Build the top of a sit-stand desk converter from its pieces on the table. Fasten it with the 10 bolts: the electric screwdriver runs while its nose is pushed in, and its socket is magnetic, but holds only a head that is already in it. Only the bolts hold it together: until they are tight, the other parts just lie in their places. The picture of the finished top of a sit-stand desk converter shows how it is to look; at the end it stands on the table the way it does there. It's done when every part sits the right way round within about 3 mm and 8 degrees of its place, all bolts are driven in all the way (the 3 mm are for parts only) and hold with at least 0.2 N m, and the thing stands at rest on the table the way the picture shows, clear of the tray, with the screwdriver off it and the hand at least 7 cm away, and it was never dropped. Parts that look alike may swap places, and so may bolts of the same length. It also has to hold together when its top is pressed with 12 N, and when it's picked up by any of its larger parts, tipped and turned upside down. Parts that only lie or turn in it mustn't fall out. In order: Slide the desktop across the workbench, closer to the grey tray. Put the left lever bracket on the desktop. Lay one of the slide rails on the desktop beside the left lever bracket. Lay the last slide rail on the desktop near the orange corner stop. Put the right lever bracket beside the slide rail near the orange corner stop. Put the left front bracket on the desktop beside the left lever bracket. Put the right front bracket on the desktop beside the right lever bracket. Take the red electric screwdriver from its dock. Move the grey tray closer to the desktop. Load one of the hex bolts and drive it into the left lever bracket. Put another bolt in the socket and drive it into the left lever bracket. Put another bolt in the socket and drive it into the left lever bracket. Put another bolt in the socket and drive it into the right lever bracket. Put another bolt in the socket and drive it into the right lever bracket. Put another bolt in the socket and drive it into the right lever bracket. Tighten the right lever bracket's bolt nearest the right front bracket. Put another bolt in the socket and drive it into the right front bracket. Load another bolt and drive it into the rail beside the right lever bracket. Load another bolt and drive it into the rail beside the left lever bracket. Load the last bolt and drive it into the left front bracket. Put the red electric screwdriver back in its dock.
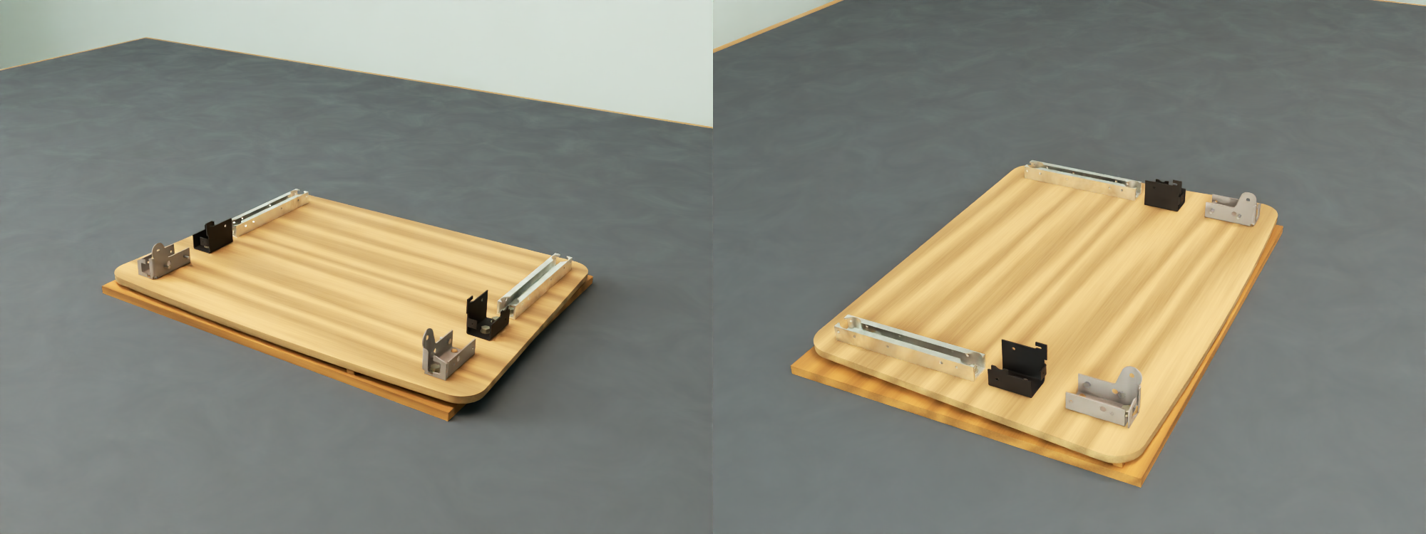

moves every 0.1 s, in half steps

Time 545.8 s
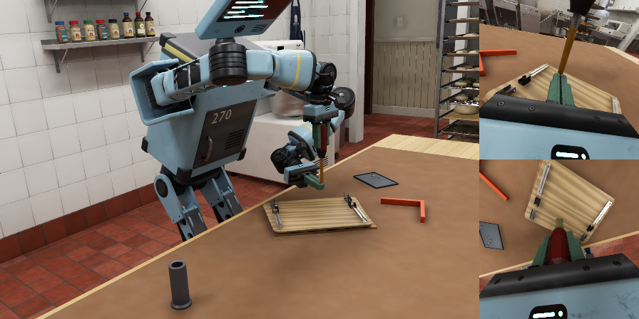C517 R559590583500600500423500436030e493521545 L559622584546516413411500454001e592571659

R500502500502536499500
R499500503500544500500
R497504503500544500500
R497500503500542500500
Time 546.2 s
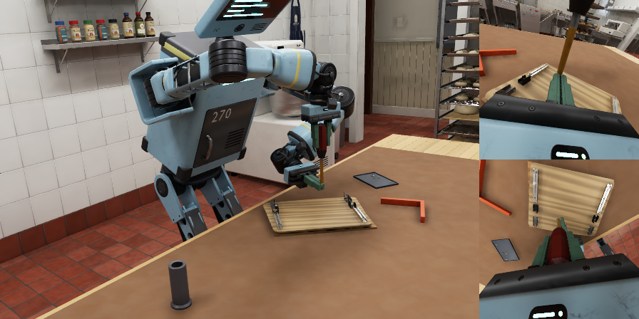C517 R559590583501600501407501462030e493519546 L559622584546516413411500454001e591571659

R497502499500536500500
R499502496500528500500
R499502498500512500500e499494503
R502502499500490500500
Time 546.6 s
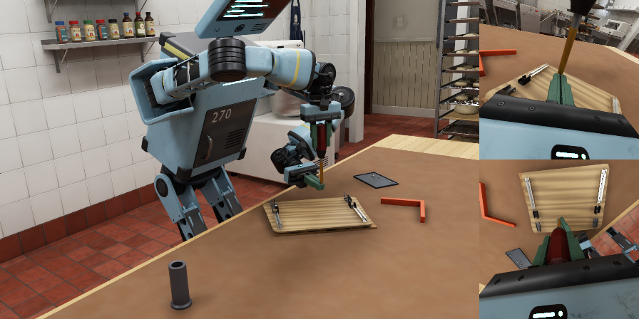C517 R559590583501600501402501482030e492518546 L559623584546516413411500454001e592571659

R501500502500458500500
R502496499497432499500
R500504500499414498500e502514495
R500504500500406500500
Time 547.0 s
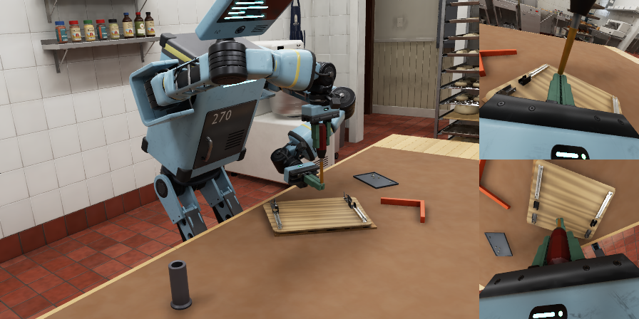C517 R559590583501600501420501440030e493520545 L559623584546516413411500453001e592571659

R501502502498404501500
R501504502498404501500e503516497
R500502500499404498500
R500502500499412498500e498512494
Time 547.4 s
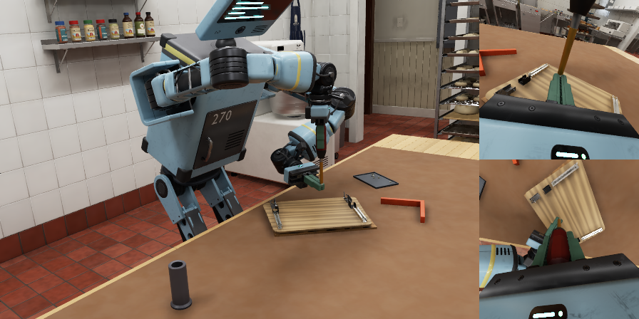C517 R559590584500600501481501402030e493524544 L559623584546516413411500454001e592572659

R500500500499448498500
hold
hold
hold
